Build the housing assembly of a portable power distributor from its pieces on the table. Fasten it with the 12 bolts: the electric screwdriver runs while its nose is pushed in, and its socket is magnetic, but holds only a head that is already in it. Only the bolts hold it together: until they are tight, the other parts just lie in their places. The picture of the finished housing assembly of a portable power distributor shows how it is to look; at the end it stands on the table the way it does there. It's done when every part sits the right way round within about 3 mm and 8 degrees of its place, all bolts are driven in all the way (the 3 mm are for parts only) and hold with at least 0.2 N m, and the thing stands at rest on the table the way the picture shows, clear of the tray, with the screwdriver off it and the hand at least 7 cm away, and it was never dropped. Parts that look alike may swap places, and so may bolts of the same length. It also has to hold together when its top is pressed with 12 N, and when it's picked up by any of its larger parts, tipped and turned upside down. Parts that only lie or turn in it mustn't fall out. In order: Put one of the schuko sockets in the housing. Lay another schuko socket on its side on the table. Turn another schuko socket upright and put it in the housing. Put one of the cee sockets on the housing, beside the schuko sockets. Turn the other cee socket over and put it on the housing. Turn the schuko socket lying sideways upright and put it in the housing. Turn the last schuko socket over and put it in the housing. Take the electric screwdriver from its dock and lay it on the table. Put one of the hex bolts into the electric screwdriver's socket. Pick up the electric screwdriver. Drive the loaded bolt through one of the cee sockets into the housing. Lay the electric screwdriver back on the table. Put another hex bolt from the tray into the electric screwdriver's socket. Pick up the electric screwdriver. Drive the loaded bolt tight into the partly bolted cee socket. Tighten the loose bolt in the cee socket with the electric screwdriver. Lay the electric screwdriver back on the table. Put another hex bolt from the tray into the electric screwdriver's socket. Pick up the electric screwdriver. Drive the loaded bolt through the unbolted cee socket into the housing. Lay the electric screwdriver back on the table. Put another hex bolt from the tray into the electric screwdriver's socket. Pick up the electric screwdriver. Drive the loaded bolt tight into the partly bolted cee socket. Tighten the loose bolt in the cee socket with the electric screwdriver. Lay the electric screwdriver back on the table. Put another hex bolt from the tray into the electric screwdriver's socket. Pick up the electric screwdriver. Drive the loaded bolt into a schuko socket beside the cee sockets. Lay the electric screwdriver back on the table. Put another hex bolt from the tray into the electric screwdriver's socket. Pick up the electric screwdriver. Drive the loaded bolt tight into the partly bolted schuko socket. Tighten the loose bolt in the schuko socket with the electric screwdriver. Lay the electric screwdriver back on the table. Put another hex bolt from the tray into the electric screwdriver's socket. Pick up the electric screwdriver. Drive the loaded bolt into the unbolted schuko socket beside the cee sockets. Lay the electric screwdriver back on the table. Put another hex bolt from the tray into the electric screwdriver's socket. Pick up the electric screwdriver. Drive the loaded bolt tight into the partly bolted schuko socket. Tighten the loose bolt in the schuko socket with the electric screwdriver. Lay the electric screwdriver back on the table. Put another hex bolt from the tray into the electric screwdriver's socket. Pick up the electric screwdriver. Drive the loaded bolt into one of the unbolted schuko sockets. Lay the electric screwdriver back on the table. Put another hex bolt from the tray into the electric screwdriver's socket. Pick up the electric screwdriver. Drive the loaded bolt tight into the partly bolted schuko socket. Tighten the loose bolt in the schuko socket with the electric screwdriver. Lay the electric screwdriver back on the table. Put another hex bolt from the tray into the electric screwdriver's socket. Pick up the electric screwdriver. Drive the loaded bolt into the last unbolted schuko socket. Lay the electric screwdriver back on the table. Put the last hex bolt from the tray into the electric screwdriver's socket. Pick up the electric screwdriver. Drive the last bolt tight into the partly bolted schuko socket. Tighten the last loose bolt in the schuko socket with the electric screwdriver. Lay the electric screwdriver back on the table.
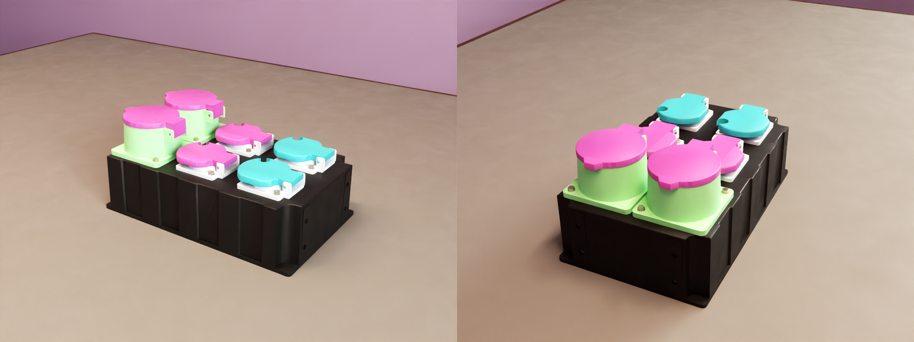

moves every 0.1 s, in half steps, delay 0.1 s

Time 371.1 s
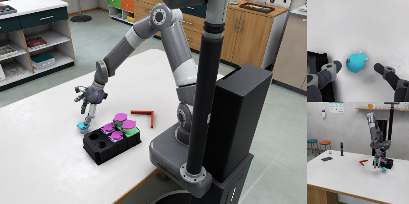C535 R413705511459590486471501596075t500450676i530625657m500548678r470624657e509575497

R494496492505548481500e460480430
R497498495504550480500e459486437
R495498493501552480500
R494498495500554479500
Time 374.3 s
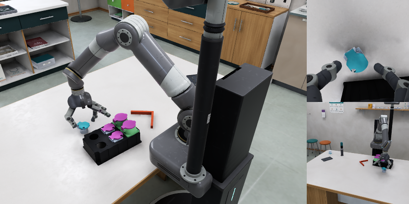C535 R411714508501600500586500550075t500450676i530625657m500548678r470624657e479582474

R500518500
R500508500
hold
hold
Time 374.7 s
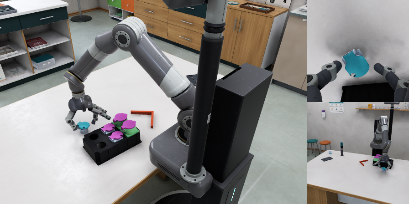C535 R411716508500600500586500550075t500450676i530625657m500548678r470624657e478583474

Rt500502500m500498500
Rt500510500m500490500
Rt500512500m500488500
Rt500512500m500488500
Rt500501500m500499500
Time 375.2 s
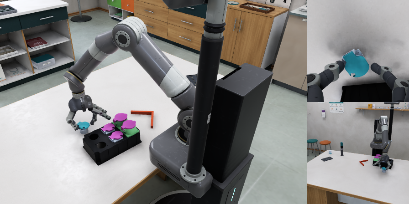C535 R411716508500600500586500550054t500460676i530625657m500537678r470624657e478583474

Rt500503500i500498501m500495499r500498502
Rt500507498i500495504m500487497r500495505
Rt500513497i500493506m500480495r500493506
Ri500492506r500492506
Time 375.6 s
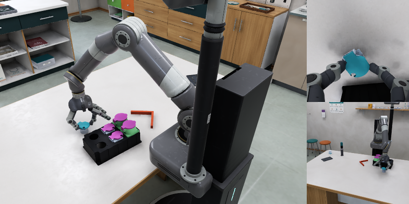C535 R411716508500600500586500550051t500461676i530621659m500535678r470622659e478583474

Rt500515497i500492506m500480495r500492506
Ri500492506r500492506
Ri500492505r500492505
Ri500492505r500492505
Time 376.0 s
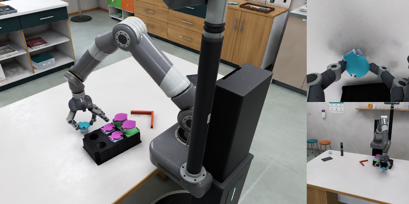C535 R411716508500600500586500550050t500462675i530611668m500535678r470610668e478583474

Ri500492505m500479495r500492505
Ri500492505r500492505
Ri500492505r500492504
Ri500494503
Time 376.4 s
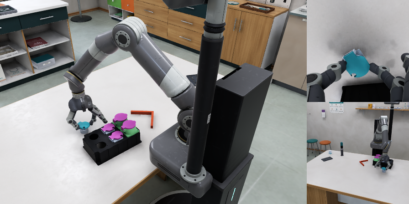C535 R411716508500600500586500550050t500462675i530601674m500535678r470601674e478583474

Rr500496502
Rr500496502
Ri500498501
Ri500497501
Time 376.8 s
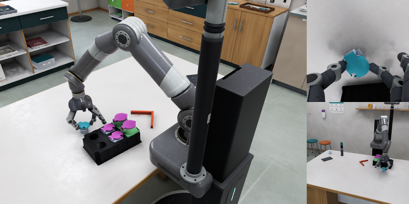C535 R411716508500600500586500550050t500462675i530597675m500535678r470596676e478583474

Rr500499500
hold
hold
hold
Rm500479494
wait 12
Rt500513497
hold
hold
hold
hold
hold
hold
hold
R500498500
R500488500
R501476498
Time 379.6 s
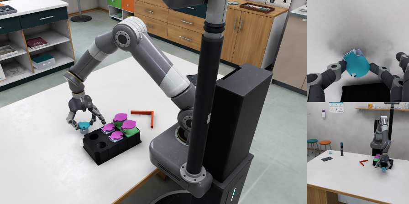C535 R411716508500600500586500550050t500462675i530594677m500535678r470594676e479583474

R501460498e521482500
R503448500499496502500
R507436495497490503500
R511432483497482503500
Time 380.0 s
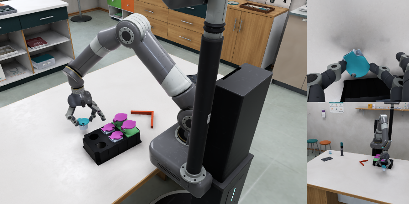C535 R411708508500600500586500551050t500462675i530594677m500535678r470594676e483579474

R519442474496470505500
R527458468493460505500
R531474463491452505500
R535484459489446507500
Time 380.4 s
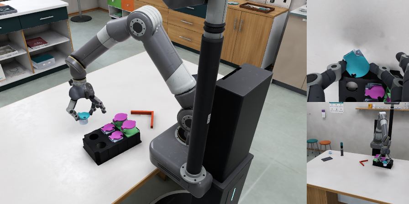C535 R415696503496600496573505569050t500462675i530594677m500535678r470594676e493572472

R536494457486442507500
R537500458485442506500
R537500458486442504500
R534498456487444503500
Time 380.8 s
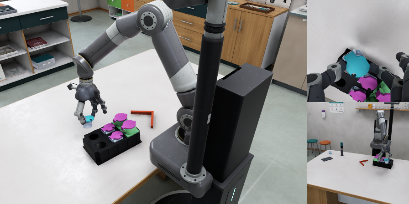C535 R423694493495599486537515592050t500462675i530594676m500535678r470594676e501568473

R529498459487452500500
R524498468487460500500
R515498479492472501500
R509496486496484499500
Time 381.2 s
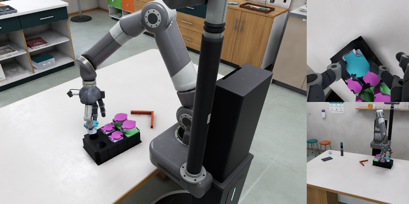C535 R430694484501597476500524597050t500462675i530594676m500535678r470594676e504567474

R504498493497492497500
hold
hold
hold
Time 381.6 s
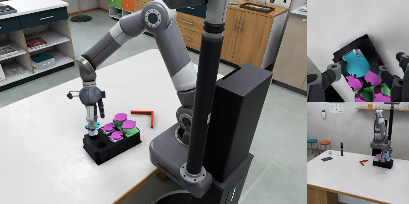C535 R431693482503597474492526596050t500462675i530594676m500535678r470594676e504567475

hold
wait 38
R500500500500500503500
R503506500502504507500
R503512500504506511500
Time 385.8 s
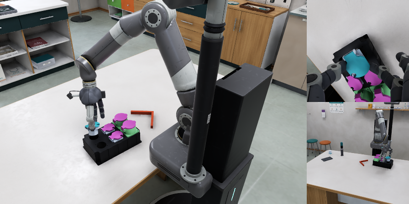C535 R431694482502597474493526596050t500462675i530594676m500535678r470594676e505567474

R503514500504506508500
R500514500502504504500
R499510502
hold
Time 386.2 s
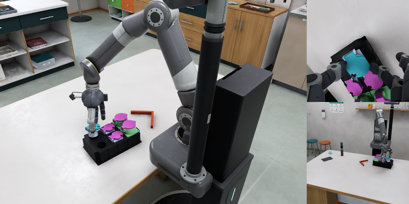C535 R431696482496597476495524597050t500462675i530594676m500535678r470594676e506566474

hold
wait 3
R500500500
R500504500
R500506503
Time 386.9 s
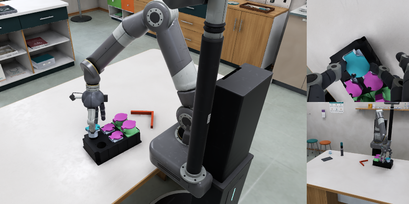C535 R431697483496597476495524597050t500462675i530594676m500535678r470594676e506566474

R500508503
R500506503
R502504504
R500500506502500501500
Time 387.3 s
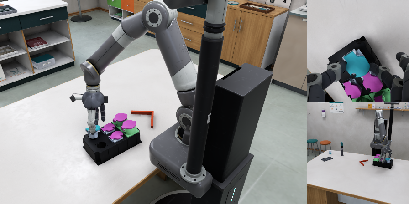C535 R431699483496597476495524597050t500462675i530594676m500535678r470594676e505567475

R500500506
R502500501507500501500
R500500497513500500500
R500500494517500501500m500479494
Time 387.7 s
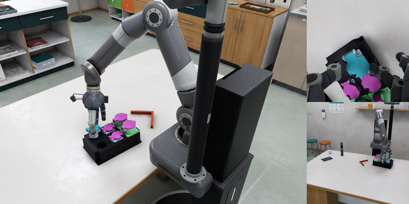C535 R431699484495598479495520598050t500462675i530594676m500535678r470594676e505567474

R500504494518500500500
R501504493518500500500
R500502494519500503500
R501504496517500501500
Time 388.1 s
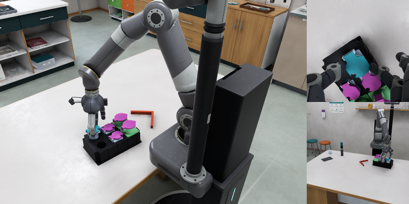C535 R431699482495600492495508600050t500462675i530594676m500534678r470594676e506565469

R501506496513500500500
R498508496510500501500
R500508497507500501500
R501506498
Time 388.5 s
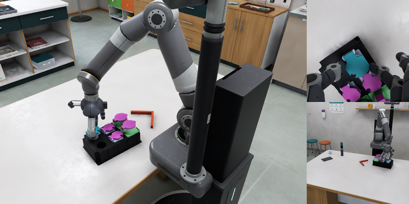C535 R431701481494600501495499600050t500462675i530594676m500534678r470594676e505564464

hold
hold
hold
hold
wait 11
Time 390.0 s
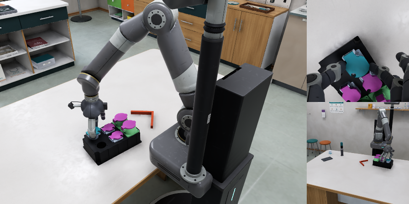C535 R431701481494600501495498600050t500462675i530594676m500534678r470594676e505564464

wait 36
R500502500503500500500
R498508499505500497500
R498514499505500497500
R497520500504500498500
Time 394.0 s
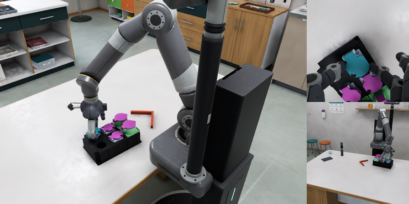C535 R431703481496600504495496600050t500462675i530594676m500534678r470594676e504565464

R500520500
R498514499
R498508499
hold
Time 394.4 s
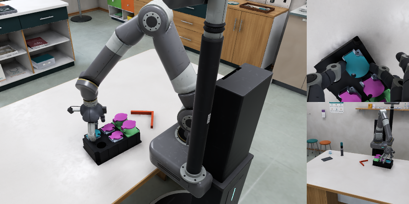C535 R431706480496600505494495600050t500462675i530594676m500535678r470594676e501566464

R500504500
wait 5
Rt500511498m500482495
Rt500505499m500492498
R501502498t500499500m500501500
Rt500498500m500502500
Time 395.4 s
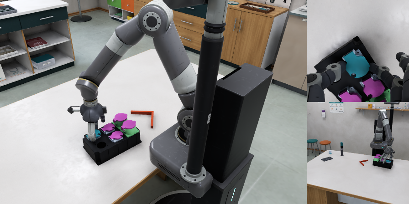C535 R431706480496600504494495600051t500462675i530594676m500536678r470594676e501566464

Rt500496500m500502500
R500496500t500495500m500503500
R501486498t500495500
R502468501t500497500i500511494m500503500r500511494
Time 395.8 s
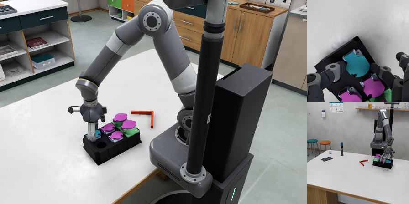C535 R431706480496600505494495600056t500459675i530594676m500538678r470594676e501566464

R502452501t500499501i500519489r500517491
R500450503i500520488m500502500r500517491
R500460500i500518488r500515490
R500476500i500513491r500514490
